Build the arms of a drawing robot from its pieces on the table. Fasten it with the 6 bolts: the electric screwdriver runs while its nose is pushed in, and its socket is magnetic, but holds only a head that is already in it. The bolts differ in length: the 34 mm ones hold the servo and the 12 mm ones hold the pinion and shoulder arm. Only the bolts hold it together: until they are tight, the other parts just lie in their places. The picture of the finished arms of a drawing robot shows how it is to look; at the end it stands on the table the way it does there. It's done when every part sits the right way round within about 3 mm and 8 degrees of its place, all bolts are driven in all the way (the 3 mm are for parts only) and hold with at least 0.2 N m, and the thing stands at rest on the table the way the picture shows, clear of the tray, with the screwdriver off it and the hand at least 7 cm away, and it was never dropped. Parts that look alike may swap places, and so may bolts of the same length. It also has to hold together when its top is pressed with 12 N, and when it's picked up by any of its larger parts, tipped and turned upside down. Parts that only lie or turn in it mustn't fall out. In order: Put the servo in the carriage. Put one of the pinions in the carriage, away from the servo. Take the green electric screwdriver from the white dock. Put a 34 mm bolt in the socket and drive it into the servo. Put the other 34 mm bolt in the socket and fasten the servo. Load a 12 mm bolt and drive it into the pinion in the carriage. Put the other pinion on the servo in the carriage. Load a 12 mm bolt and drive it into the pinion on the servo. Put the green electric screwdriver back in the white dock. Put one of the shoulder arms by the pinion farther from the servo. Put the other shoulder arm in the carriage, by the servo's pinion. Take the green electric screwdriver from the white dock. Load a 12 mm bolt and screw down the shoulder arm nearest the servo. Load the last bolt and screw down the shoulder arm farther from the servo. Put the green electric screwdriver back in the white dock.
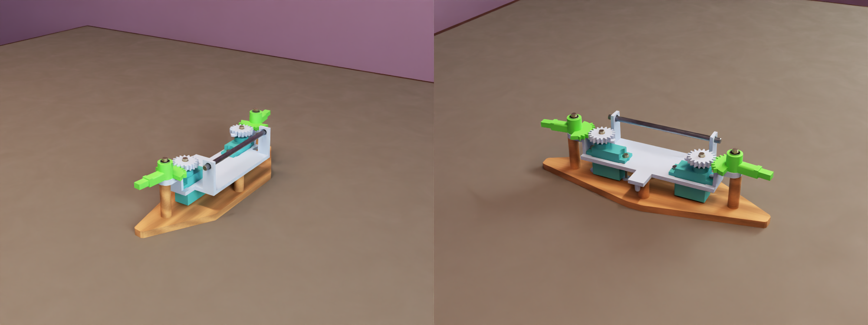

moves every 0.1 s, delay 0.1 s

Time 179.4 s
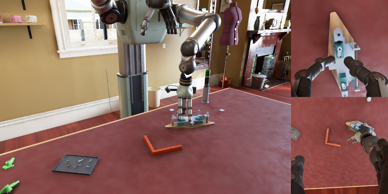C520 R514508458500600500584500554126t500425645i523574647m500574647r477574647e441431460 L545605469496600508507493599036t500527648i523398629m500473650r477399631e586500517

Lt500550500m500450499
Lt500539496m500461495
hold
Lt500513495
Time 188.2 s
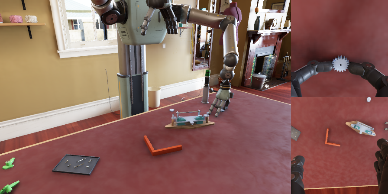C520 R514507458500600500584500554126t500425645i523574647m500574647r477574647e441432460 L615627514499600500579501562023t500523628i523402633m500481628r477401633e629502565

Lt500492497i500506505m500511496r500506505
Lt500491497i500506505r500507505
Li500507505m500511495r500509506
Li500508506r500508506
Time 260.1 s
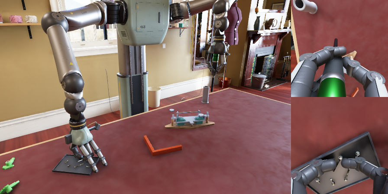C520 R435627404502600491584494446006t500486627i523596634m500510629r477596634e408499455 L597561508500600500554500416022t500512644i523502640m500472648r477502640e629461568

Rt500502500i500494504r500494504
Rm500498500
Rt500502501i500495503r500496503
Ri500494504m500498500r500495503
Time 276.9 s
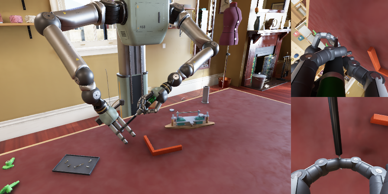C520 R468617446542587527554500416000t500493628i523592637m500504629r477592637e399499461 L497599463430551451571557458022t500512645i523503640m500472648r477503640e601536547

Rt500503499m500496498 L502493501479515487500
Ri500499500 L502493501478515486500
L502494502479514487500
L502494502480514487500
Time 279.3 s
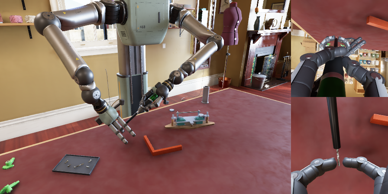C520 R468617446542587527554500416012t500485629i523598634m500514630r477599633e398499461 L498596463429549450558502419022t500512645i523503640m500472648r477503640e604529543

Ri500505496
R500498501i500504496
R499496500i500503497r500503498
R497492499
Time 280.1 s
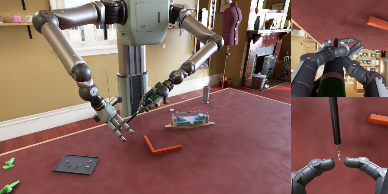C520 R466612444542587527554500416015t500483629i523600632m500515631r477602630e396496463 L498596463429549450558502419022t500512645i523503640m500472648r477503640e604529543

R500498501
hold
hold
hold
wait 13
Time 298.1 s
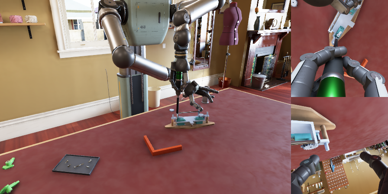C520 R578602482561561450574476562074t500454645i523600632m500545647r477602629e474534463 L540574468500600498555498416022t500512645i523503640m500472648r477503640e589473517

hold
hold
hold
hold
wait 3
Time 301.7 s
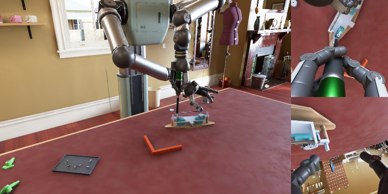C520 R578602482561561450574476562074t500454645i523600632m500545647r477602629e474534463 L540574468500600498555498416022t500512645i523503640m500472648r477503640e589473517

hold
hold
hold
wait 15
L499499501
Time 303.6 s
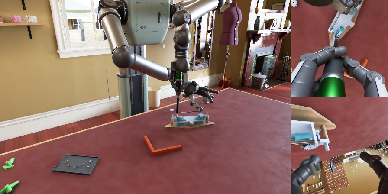C520 R578602482561561450574476562074t500454645i523600632m500545647r477602629e474534463 L540574468500600498555498416022t500512645i523503640m500472648r477503640e589473517

L499500501
L499500501500500499500
L499500501
L500500501
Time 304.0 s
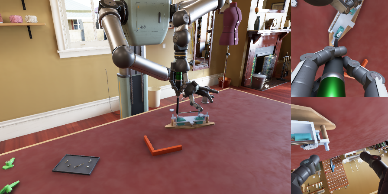C520 R578602482561561450574476562074t500454645i523600632m500545647r477602629e474534463 L540574467501600498555498416022t500512645i523503640m500472648r477503640e588473516

L500501501
hold
L500500502
L500500502
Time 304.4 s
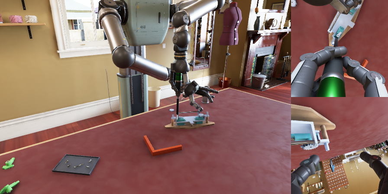C520 R578602482561561450574476562074t500454645i523600632m500545647r477602629e474534463 L540575467501600498555498416022t500512645i523503640m500472648r477503640e588474516

L499500502
L499500501
L499501501
L500503501
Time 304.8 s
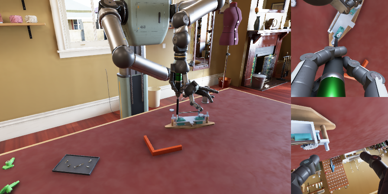C520 R578602482561561450574476562074t500454645i523600632m500545647r477602629e474534463 L540576468501600498555498416022t500512644i523503640m500472648r477503640e588474516

L500498501
hold
hold
hold
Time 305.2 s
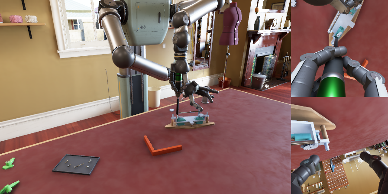C520 R578602482561561451574476562074t500454645i523600632m500545647r477602629e474534463 L540576467501600498555498416022t500512645i523503640m500472648r477503640e588474516

hold
hold
hold
L499499502
L497500502
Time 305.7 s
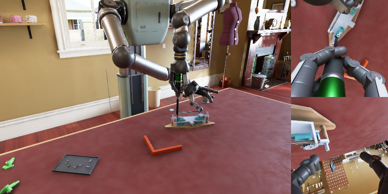C520 R578602482561561450574476562074t500454645i523600632m500545647r477602629e474534463 L540576468501600498555498416022t500512645i523503640m500472648r477503640e588474516

L497500502
hold
L501500501
L503500499
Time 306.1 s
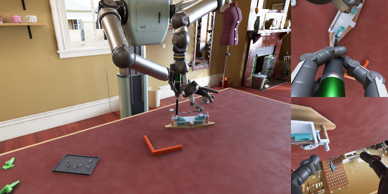C520 R578602482561561450574476562074t500454645i523600632m500545647r477602629e474534463 L539576468501600498555498416022t500512645i523503640m500472648r477503640e587475516

L504500499
L502500501
L499500503
L497500505
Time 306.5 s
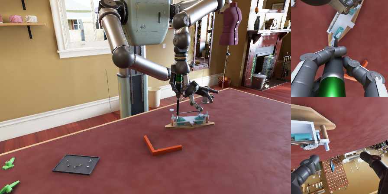C520 R578602482561561450574476562074t500454645i523600632m500545647r477602629e474534463 L541577467501600498555498416022t500512645i523503640m500472648r477503640e588475516

L497500505
hold
L500500499
L500500496
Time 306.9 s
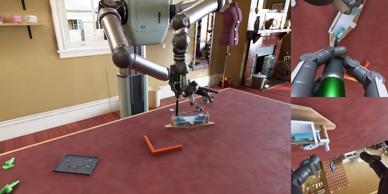C520 R578602482561561450574476562074t500454645i523600632m500545647r477602629e474534463 L540577468501600498555498416022t500512645i523503640m500472648r477503640e588476516

hold
L499499500
L500500502
L500500503
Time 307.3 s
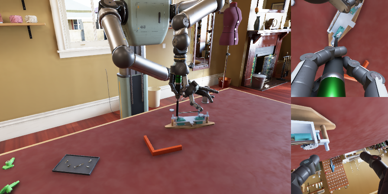C520 R578602482561561450574476562074t500454645i523600632m500545647r477602629e474534463 L540578467501600498555498416022t500512645i523503640m500472648r477503640e587476516

hold
L500499502
hold
hold
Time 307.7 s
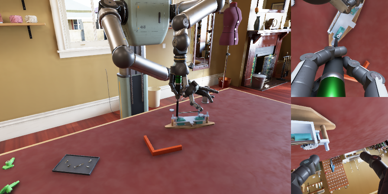C520 R578602482561561450574476562074t500454645i523600632m500545647r477602629e474534463 L540579468501600498555498416022t500512645i523503640m500472648r477503640e587476516

Le508527503
hold
L502501502e503508501
L500500501e498494499
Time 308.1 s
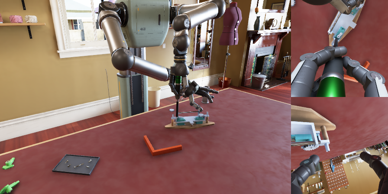C520 R578602482561561451574476562074t500454645i523600632m500545647r477602629e474536463 L540579467501600498555498416022t500512645i523503640m500472648r477503640e590482517

L499504502e497496499
Re498503501 L499504501
L500503501
L500503501
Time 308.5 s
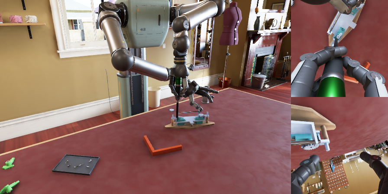C520 R578602482562561450574475562074t500454645i523600632m500545647r477602629e474536463 L540581467501600498555498416022t500512645i523503640m500472648r477503640e588481516

L501504502
L500501501
L500501501
hold
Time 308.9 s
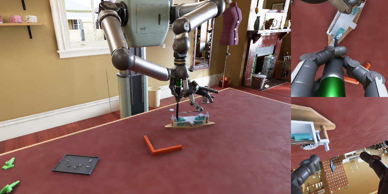C520 R578602482561561450574476562074t500454645i523600632m500545647r477602629e474537463 L540582468501600498555498416022t500512644i523503640m500472648r477503640e588482516

hold
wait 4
L500501502
L500503502
L500504501
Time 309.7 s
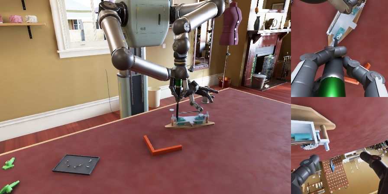C520 R578602482561561450574476562074t500454645i523600632m500545647r477602629e474537463 L540583468501600498555498416022t500512644i523503640m500472648r477503640e589482516

L500505501
Lt500478489
L500504502
L500505502
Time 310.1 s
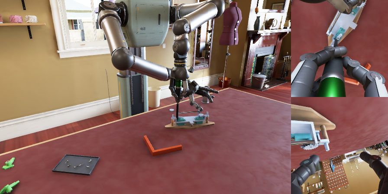C520 R578602482561561450574476562074t500454645i523600632m500545647r477602629e474537463 L540583468500600498555498416022t500512644i523503640m500472648r477503640e588483516

hold
L500504501
L500505501
hold
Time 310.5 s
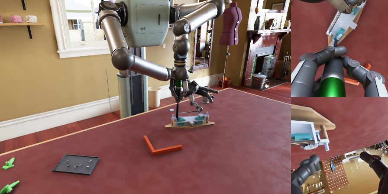C520 R578602482561561450574476562074t500454645i523600632m500545647r477602629e474537463 L540584467500600498555498416022t500512644i523503640m500472648r477503640e588483516

L500506502
hold
hold
hold
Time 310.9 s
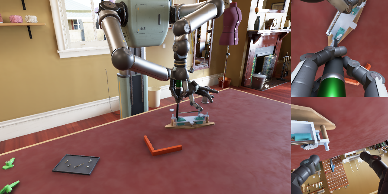C520 R578602482561561450574476562074t500454645i523600632m500545647r477602629e474537463 L540584467500600498555498416022t500512644i523503640m500472648r477503640e588483516

hold
hold
hold
L499506502
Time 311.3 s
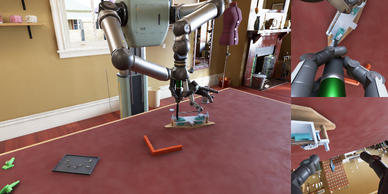C520 R578602482561561450574476562074t500454645i523600632m500545647r477602629e474537463 L540584467500600498555498416022t500512644i523503640m500472648r477503640e588483516

hold
hold
hold
hold
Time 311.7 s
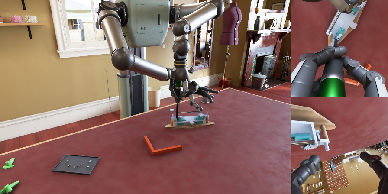C520 R578602482561561450574476562074t500454645i523600632m500545647r477602629e474537463 L540584467501600498555498416022t500512644i523503640m500472648r477503640e588484516

L500506502
hold
hold
hold
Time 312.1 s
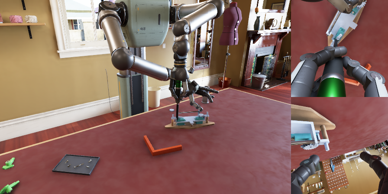C520 R578602482561561450574476562074t500454645i523600632m500545647r477602629e474537463 L540584467500600498555498416022t500512644i523503640m500472648r477503640e588484516

hold
hold
L500506502
hold
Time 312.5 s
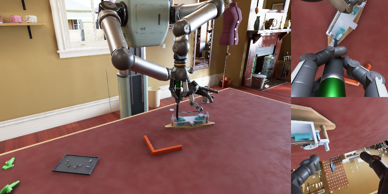C520 R578602482561561450574476562074t500454645i523600632m500545647r477602629e474537463 L540584467500600498555498416022t500512644i523503640m500472648r477503640e588484516

hold
hold
hold
hold
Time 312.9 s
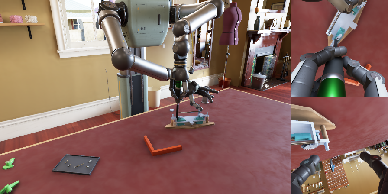C520 R578602482561561450574476562074t500454645i523600632m500545647r477602629e474537463 L540585467500600498555498416022t500512644i523503640m500472648r477503640e588484516

L500506502
hold
hold
hold
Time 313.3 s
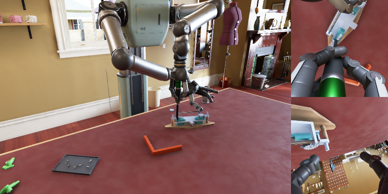C520 R578602482561561450574476562074t500454645i523600632m500545647r477602629e474537463 L540585467500600498555498416022t500512644i523503640m500472648r477503640e588484516

hold
L500506502
hold
hold
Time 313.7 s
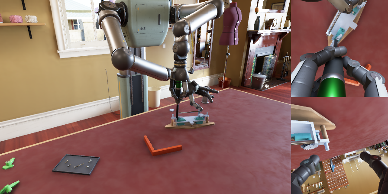C520 R578602482561561450574476562074t500454645i523600632m500545647r477602629e474537463 L540585467500600498555498416022t500512644i523503640m500472648r477503640e588484516

hold
hold
L500506502
hold
